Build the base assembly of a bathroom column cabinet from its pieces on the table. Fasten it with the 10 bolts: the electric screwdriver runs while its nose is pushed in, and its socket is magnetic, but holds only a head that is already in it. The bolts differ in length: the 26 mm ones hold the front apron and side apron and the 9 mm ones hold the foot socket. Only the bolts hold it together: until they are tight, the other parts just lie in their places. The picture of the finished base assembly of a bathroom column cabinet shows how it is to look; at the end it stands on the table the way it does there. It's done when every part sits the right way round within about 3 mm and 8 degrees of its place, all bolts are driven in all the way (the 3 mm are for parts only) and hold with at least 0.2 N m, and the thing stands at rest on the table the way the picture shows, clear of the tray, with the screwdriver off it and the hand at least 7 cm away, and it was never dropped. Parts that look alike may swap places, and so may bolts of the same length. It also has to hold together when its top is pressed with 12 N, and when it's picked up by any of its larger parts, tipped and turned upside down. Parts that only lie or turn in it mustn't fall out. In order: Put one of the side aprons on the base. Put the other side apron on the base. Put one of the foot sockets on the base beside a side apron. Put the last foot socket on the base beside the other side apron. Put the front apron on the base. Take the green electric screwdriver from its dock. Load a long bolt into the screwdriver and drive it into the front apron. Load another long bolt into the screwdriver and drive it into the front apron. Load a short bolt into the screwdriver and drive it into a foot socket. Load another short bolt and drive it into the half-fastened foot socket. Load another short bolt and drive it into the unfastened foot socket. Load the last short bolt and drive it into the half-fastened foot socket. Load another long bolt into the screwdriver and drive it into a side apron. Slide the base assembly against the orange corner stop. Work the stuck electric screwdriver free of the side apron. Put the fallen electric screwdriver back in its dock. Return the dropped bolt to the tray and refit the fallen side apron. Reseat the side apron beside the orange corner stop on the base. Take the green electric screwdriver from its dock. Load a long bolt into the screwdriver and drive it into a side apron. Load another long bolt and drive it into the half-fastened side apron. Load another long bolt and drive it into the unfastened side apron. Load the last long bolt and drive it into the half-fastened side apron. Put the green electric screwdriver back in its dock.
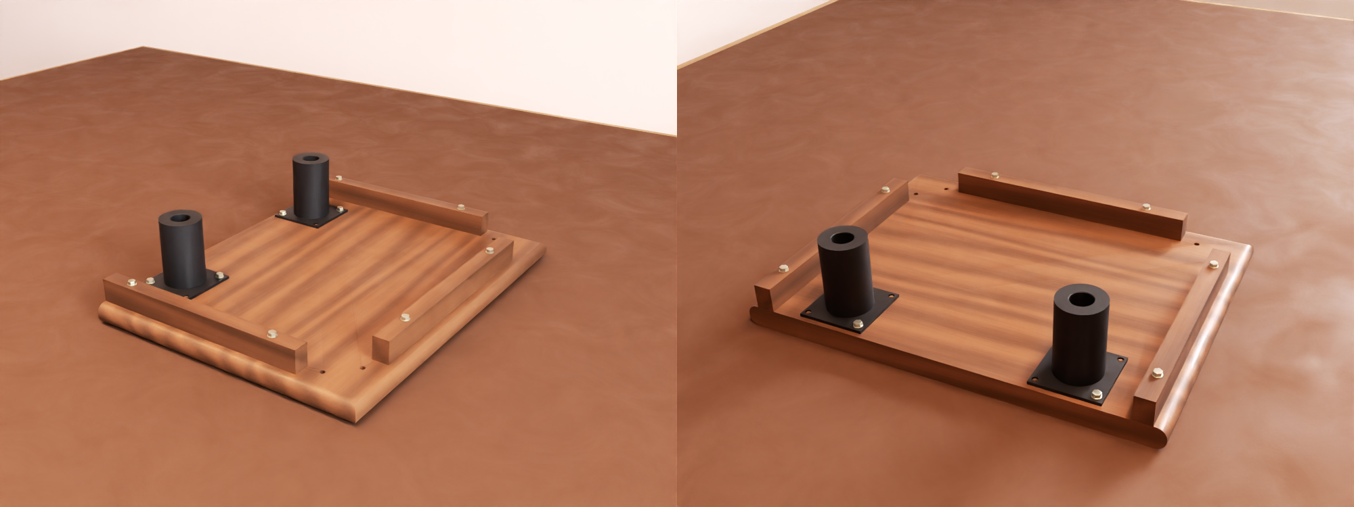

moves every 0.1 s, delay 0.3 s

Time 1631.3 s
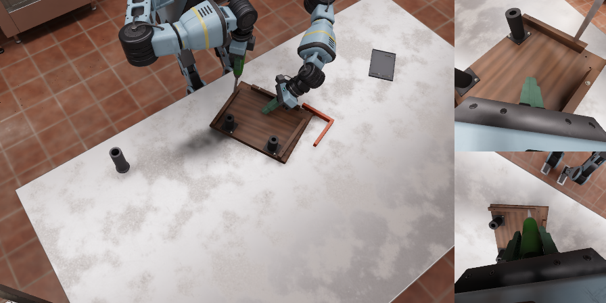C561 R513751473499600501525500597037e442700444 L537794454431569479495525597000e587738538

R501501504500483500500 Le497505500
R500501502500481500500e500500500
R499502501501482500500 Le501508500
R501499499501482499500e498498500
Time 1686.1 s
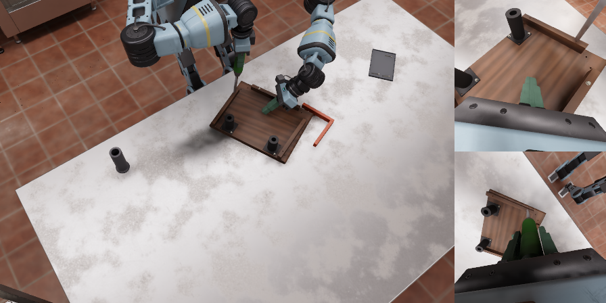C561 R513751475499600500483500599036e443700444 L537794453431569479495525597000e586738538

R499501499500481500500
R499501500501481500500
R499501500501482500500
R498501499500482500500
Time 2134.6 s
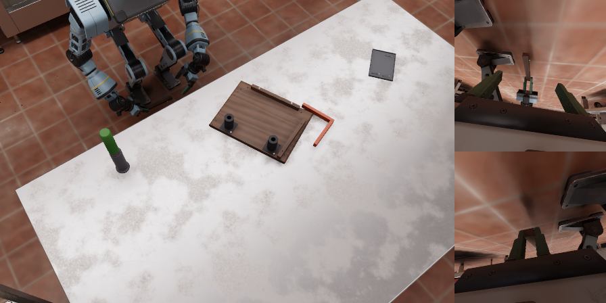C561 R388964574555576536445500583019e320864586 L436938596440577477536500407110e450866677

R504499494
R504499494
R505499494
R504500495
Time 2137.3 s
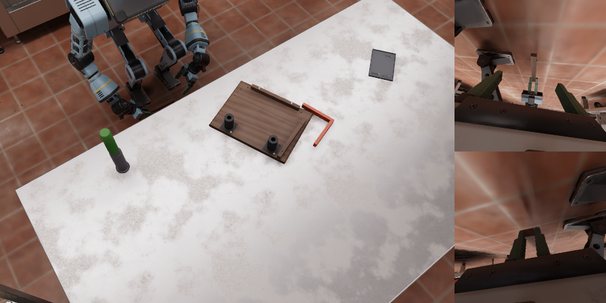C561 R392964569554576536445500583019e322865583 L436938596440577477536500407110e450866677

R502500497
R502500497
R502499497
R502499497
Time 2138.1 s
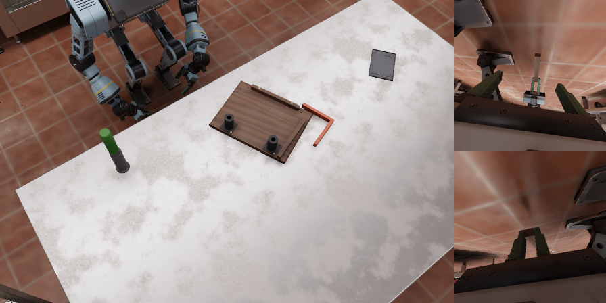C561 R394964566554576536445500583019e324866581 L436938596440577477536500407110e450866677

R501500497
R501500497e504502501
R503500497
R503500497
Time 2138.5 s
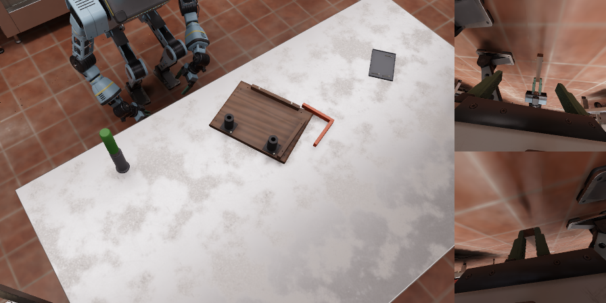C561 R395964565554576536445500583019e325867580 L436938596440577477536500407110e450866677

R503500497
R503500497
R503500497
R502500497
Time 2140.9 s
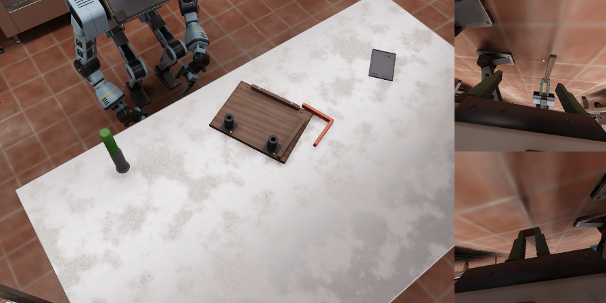C561 R400964556554576536445500583019e330869574 L436938596440577477536500407110e450866678

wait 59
R500498500
R500494500
R499491502
R497489504
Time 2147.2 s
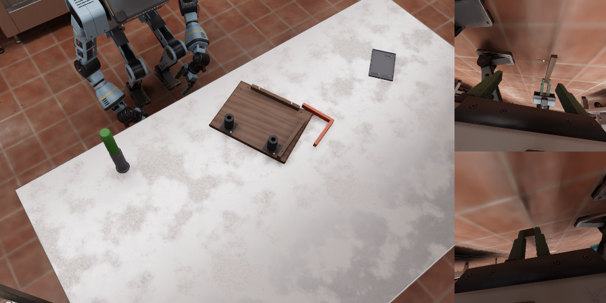C561 R401964556554576536445500583019e330869574 L436938596440577477536500407110e450866678

R494491506
R489495510
R486498514500500501500
R485499515e488495515
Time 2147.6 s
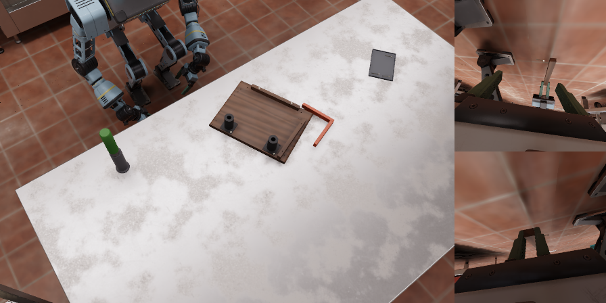C561 R399960558554576536445500583019e326867576 L436938596440577477536500407110e450866678

R485499515
R485498516499500500500
R486499514499500501500
R489501511
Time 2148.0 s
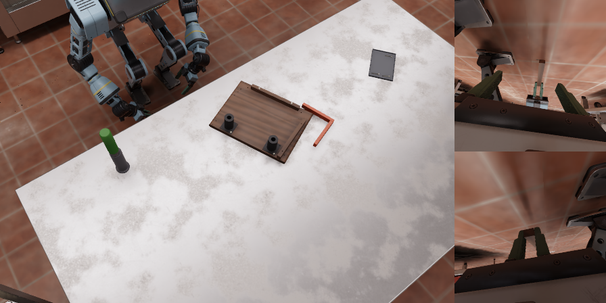C561 R393959564553576536445499583019e320865582 L436938596440577477536500407110e450866678

R492502508
R496504504
R498506502
R500506501
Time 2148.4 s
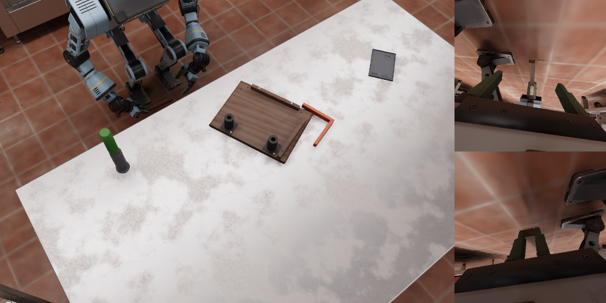C561 R388959569553577536445500583019e316863585 L436938596440577477536500407110e450866678

R500506500
R500507500
R501507499
R501506499
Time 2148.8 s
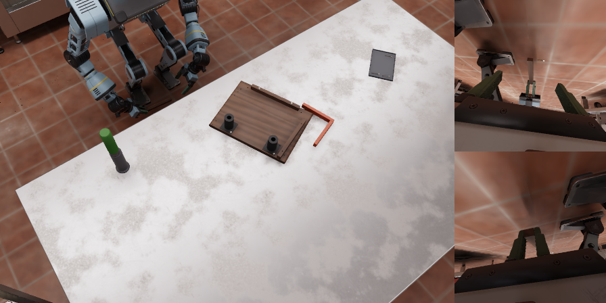C561 R387962570553577536445499583019e318863585 L436938597440577477536500407110e450866678

R500504500
R500502500
R500501500499500501500
hold
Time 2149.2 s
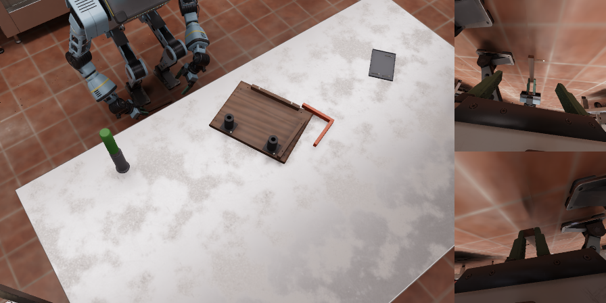C561 R387964570553577536445499583019e319864584 L436938596440577477536500407110e450866678

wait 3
R500500499
R501500497
R502500496
R503500495
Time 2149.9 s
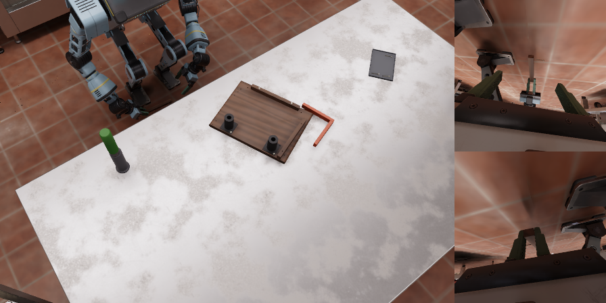C561 R387965570553577535445500583019e320864584 L436938596440577477536500407110e450866678

R503500495
R503501496
R503501497
R503500496
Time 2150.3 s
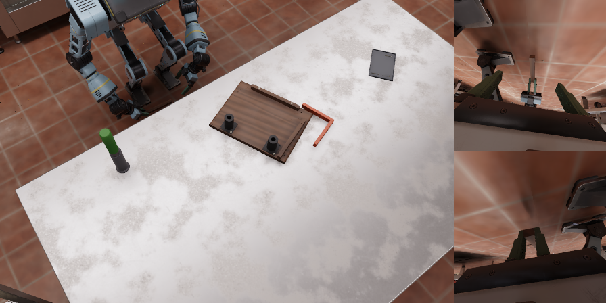C561 R388964568552578535445500583019e320865583 L436938596440577477536500407110e450866678

R503500496
R502500496
R502500497
R502500497
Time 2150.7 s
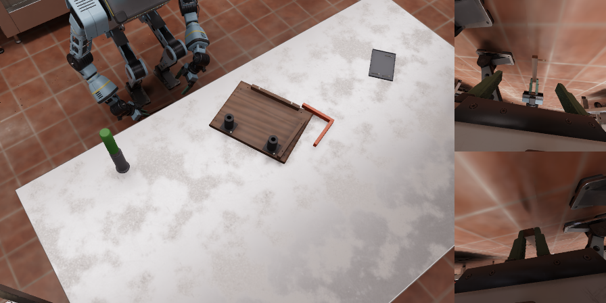C561 R390965566552577535445500583019e321865581 L436938596440577477536500407110e450866678

R503500497
R503500496
R502499497
R502499497
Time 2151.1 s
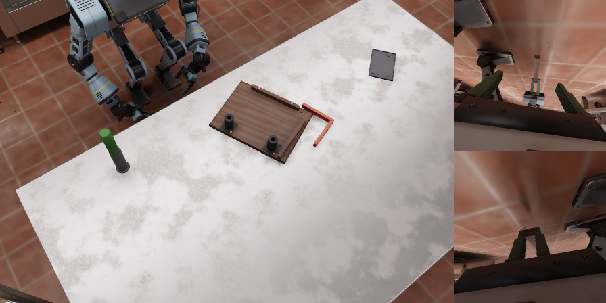C561 R391965565552578535445500583019e322866580 L436938596440577477536500407110e450866678

R503499496e505501500
R503500496
R503500496
R502500495
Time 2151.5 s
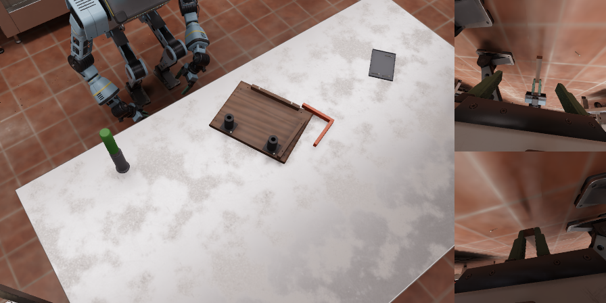C561 R392964563552578535445500583019e323866580 L436938597440577477536500407110e450866678

R502500496
R502501496
R503501496
R503500497
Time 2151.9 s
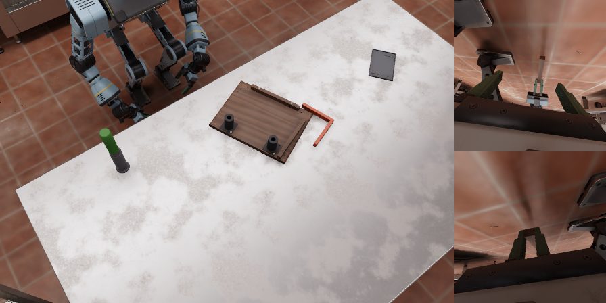C561 R393964561552578535445500583019e324867579 L436938596440577477536500407110e450866677

R502500497
R502500496
R503500496
R503500496
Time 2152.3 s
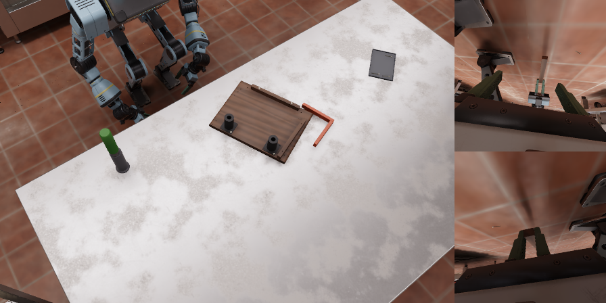C561 R394965560552578535445500583019e326867577 L436938596440577477536500407110e450866677

R503500497
R503500497
R503500497
R502500497
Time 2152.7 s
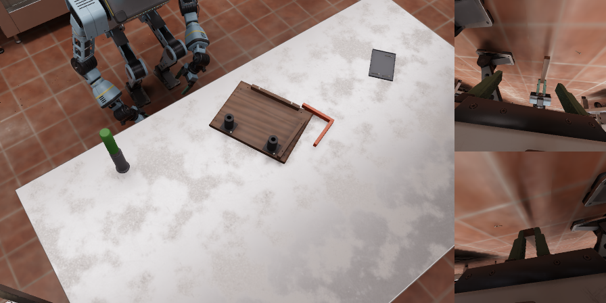C561 R395965558552578535445500583019e327868576 L436938596440577477536500407110e450866678

R501500498
hold
hold
hold
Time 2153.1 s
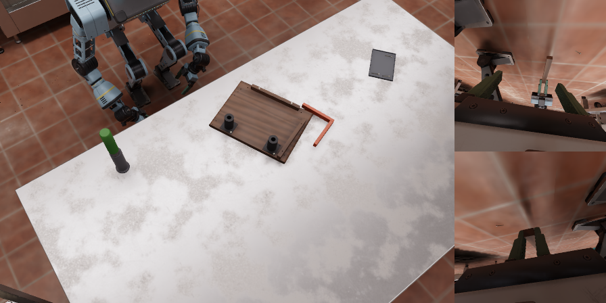C561 R396965557552578535445500583019e327868575 L436938596440577477536500407110e450866678

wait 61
L500500500500500500489
R499497498 L504501500500502499500
R497493496 L509502501500506497468
R494487492 L519504503500513493500
R491479488 L530506506500520490460
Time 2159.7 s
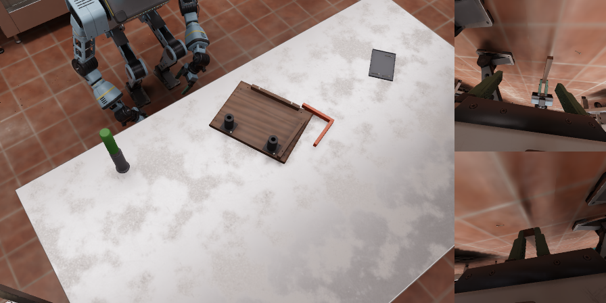C561 R396964556552578535445500583019e327868575 L436938597440577478535500406099e450866677

R487475485 L538508507500525488465
R485475485e480492499 L540511507500527487470
R483475486 L541514508499529486500
R481475487 L539516511497531486500
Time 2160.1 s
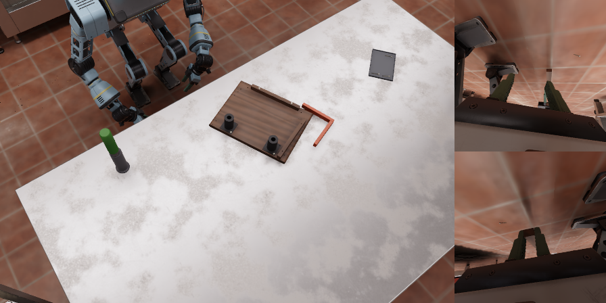C561 R393957552552578535445500583019e320865574 L447940598446583491512497401049e463867673

R479476486500499500500 L534519512495532488500
R478479485499499501500 L529521513494532489500
R479480485 L525524515493532490500
R479480485e484488495 L521527519492533491500
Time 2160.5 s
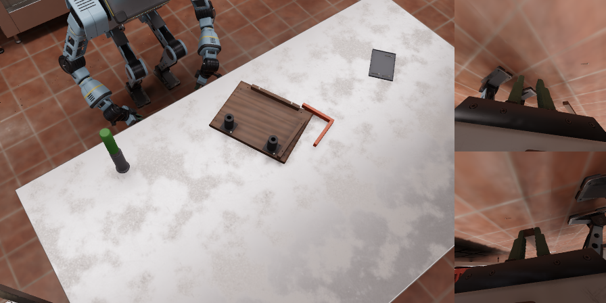C561 R385946546552578535444500583019e310860572 L464947603465593509466496406026e477866669

R478481486500499501500 L519527519491533492500
R478481485 L519527518490533492500
R477481485500499501500 L517525516491531493500
R478481485 L515523515493527494500
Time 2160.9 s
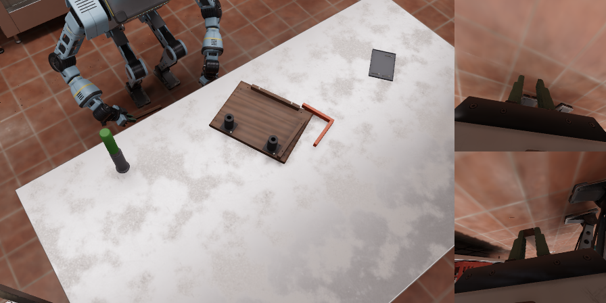C561 R375937539551579535444500583019e302854570 L474958610484598511424495435026e484863670

R478480486499500501500e485486496 L512518511495520496500
R478478485499500501500 L508511507496512497500
R477478485500499501500 L505505503497506498500
R477479484
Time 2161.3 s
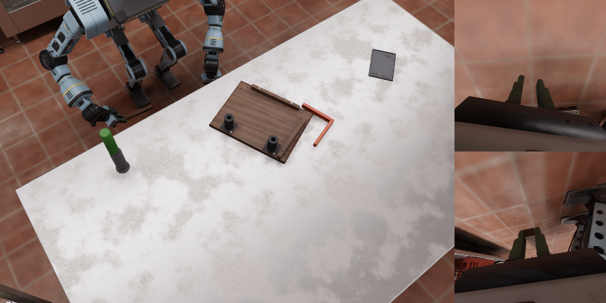C561 R365928532549580535443500582019e295848567 L482969617498600503403499475026e487862672

R479481485499499500500
R482484486
R486488490500500501500
R491492493e498496499
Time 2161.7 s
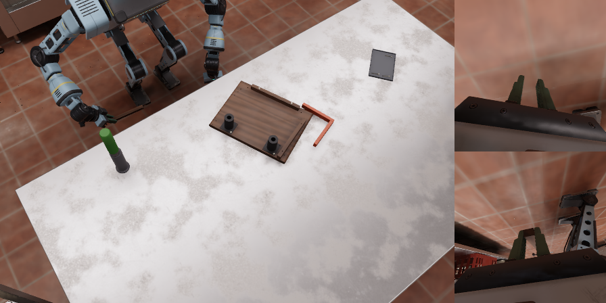C561 R355919525548581534442500582019e288840564 L483971618500600500401500483026e488861673

R496496497
R499499499
hold
hold
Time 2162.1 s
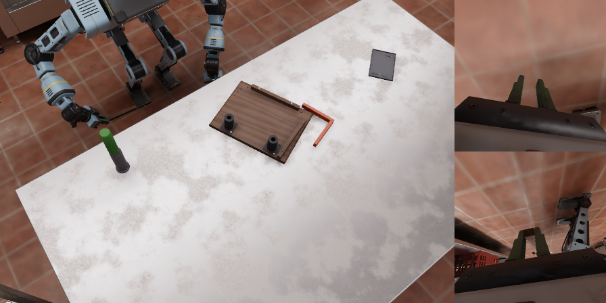C561 R350914521547581534442500581019e287838563 L483971618500600500401500483026e487861673

L500500500
hold
B500499500
B502496500
B503492500
B505488500
B506484499
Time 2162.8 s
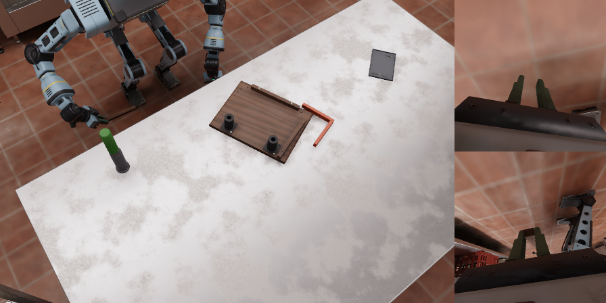C561 R350914521547581534442500581019e286838562 L483971618500600500401500483026e487861672

B507481499
B508478500
B510475500
B511472499
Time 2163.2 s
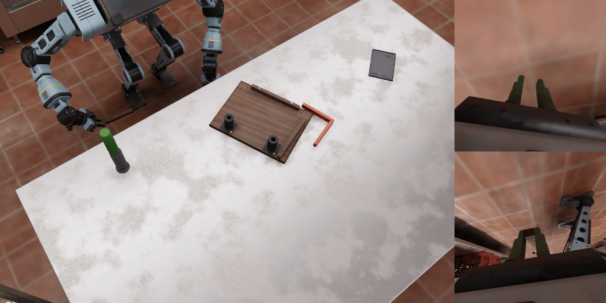C561 R345914515547581534442500582019e282838556 L479971612500600500401500483026e483861666

B512469499
B513467499
B513466499
B513464499
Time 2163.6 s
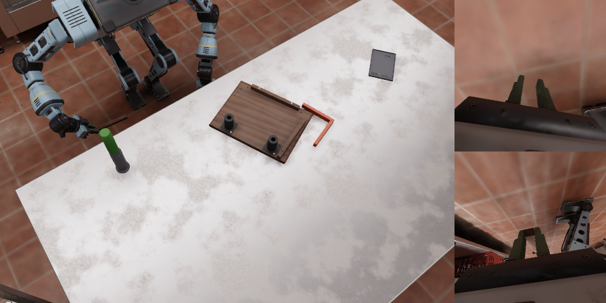C561 R338914504547581534442500582019e275838545 L472971600500600500401500483026e476861655

B514463499
B515463499
B515463499
B514463499
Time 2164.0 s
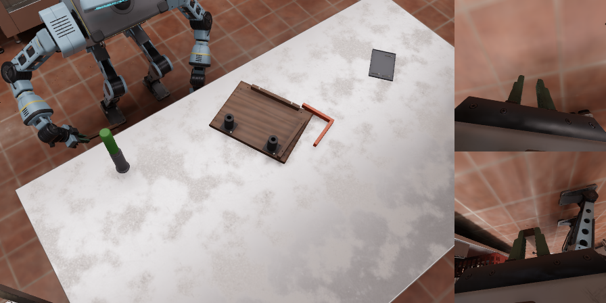C561 R328914490547581534442500582019e265838532 L462971586500600500401500484026e467861640

B514463499
B514463500
B513465500
B512467499
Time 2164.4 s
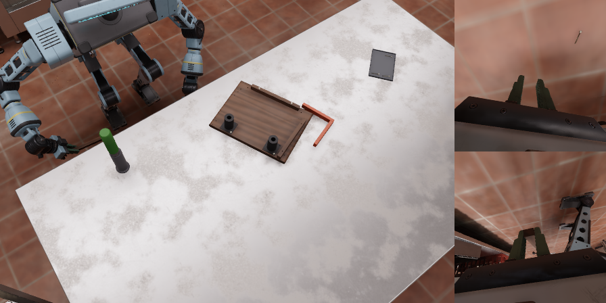C561 R318914475548581534443500582019e255838517 L452971571500600500401500484026e457861625

B512469499
B511471499
B510474499
B509477499
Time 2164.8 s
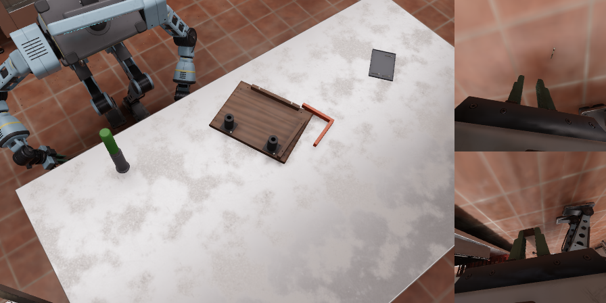C561 R309914462548581533443500582019e246838504 L443971557500600500401500484026e448861612

B508480500
B507483500
B505487500
B503491500
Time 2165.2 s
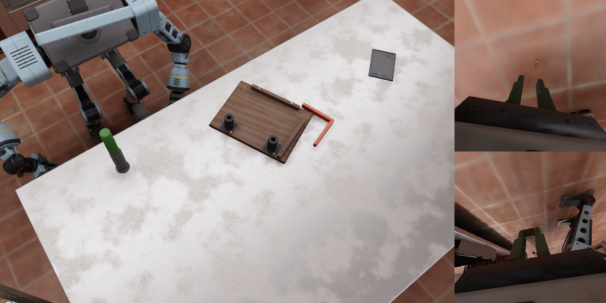C561 R302914452548581533443500582019e240838495 L437971548500600500401500484026e442861602

B502495500
hold
hold
hold
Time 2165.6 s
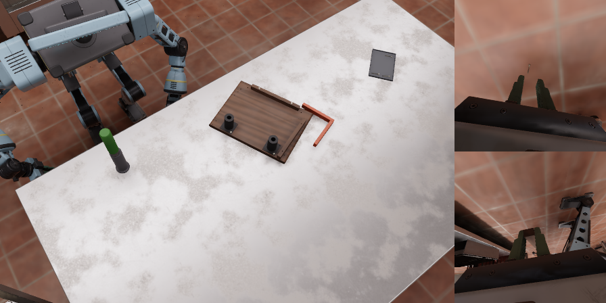C561 R300914449548581533443500582019e237838491 L434971544500600500401500484026e439861598

hold
hold
hold
hold
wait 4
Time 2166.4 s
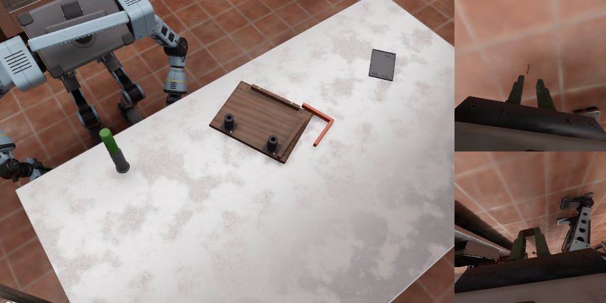C561 R300914449548581533443500582019e237838491 L434971544500600500401500484026e439861598

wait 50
L500503501
L501508501
L501514501
L501519501
L501521501
L501521501
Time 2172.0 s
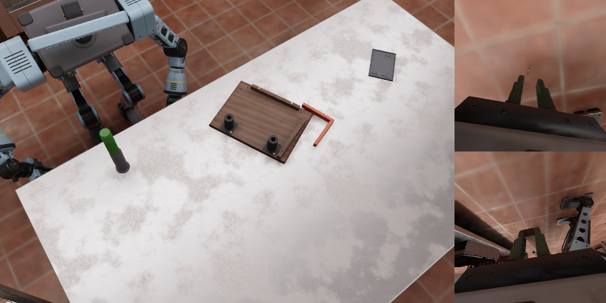C561 R300914449548581533443500582019e237838491 L434974544500600500401500484026e438862596

L502516502
L502510502
L501506501
hold
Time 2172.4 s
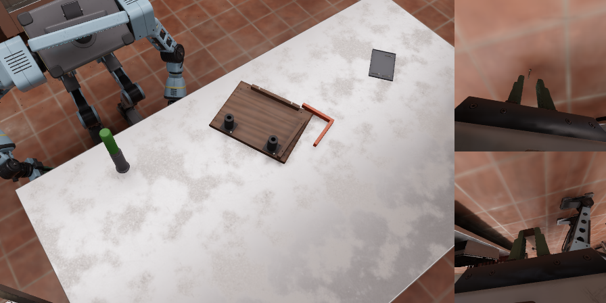C561 R300914449548581533443500582019e237838491 L435983545500600500401500484026e435865590

hold
hold
hold
hold
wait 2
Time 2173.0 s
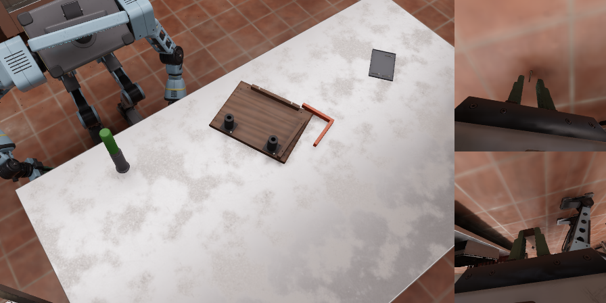C561 R300914449548581533443500582019e237838491 L435985545500600500401500484026e434866588

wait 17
L500500500500500500492
L500502500
L500506500500500500495
L500508499
L500507499
L500505500
hold
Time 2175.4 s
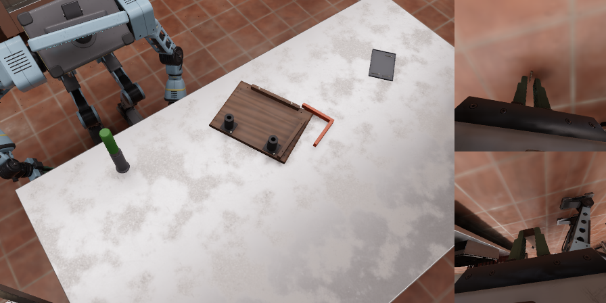C561 R300914449548581533443500582019e237838491 L435986545500600500401500484014e433866586

hold
hold
L500500500
hold
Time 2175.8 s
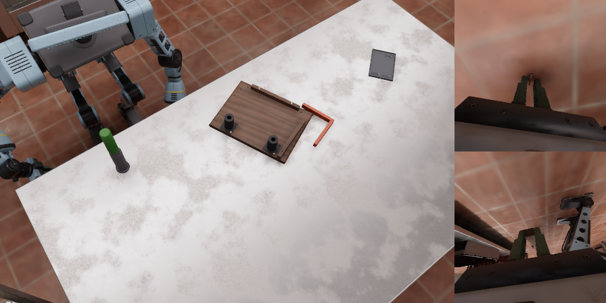C561 R300914449548581533443500582019e237838491 L435988545500600500401500484014e432867585

L500501500
L500502500
L500503500
L500503500
L500502500
L500502501
L500502501
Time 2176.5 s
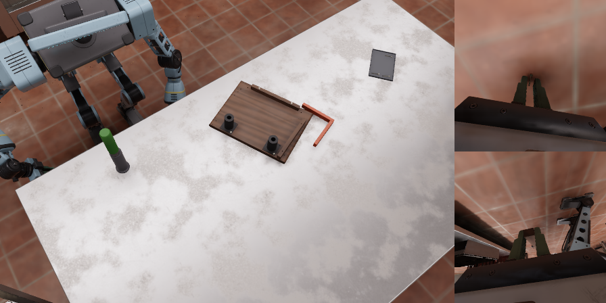C561 R300914449548581533443500582019e237838491 L435989545500600500401500484014e432867583

L500502500
L500503500
L500503500
L500500500
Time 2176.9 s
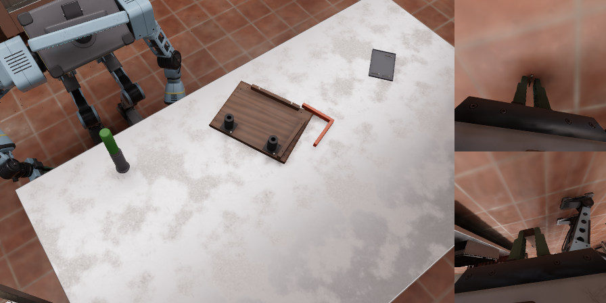C561 R300914449548581533443500582019e237838491 L435990545500600500401500484014e431868582

hold
hold
hold
hold
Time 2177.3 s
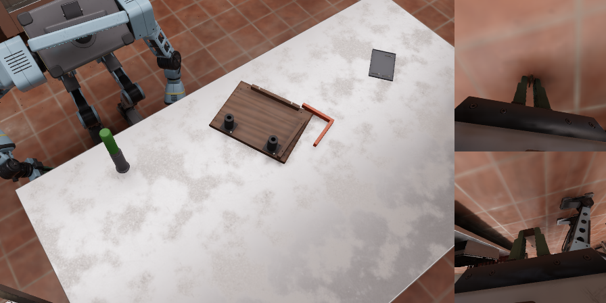C561 R300914449548581533443500582019e237838491 L435990545500600500401500484014e431868582

hold
hold
L500500500500499500486
hold
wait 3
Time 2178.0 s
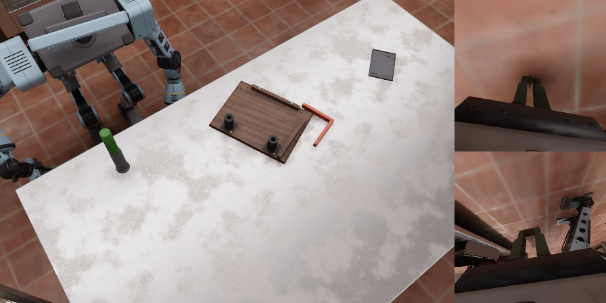C561 R300914449548581533443500582019e237838491 L435990545500600500401500483002e431868582

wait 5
L500499500
L500495500
L500491501
L500488500
L501487500
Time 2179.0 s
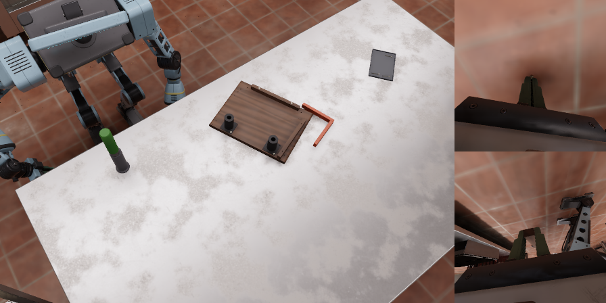C561 R300914449548581533443500582019e237838491 L435990545500600500401500483002e432867583

L501486500
L500486500
L500489500
L500494500
